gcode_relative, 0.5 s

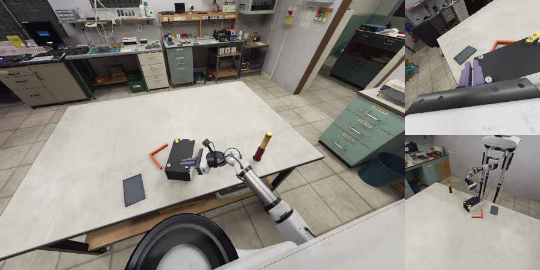R 596 -43 171, 37 86 -35, 89 -44 -14, 6. Base. Head -17 47. Camera 246 -23 716, 66 -20 -73, -29 -96 0

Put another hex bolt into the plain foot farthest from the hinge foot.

G91 G1 X-7.8 Y-9.3 Z-29.2 A2.2 B-8.6 C8.8 S0.0
